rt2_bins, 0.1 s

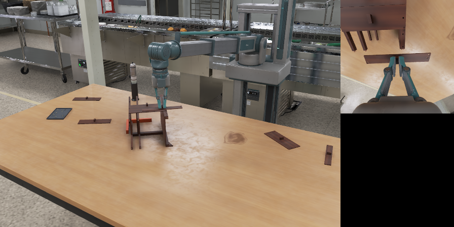R 1046 -14 217, -1 1 -100, -63 77 1, 7. Base. Camera 2147 762 763, -76 -51 -40, -54 84 -3

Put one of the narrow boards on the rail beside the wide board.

0 128 128 128 128 128 128 255 128 110 128
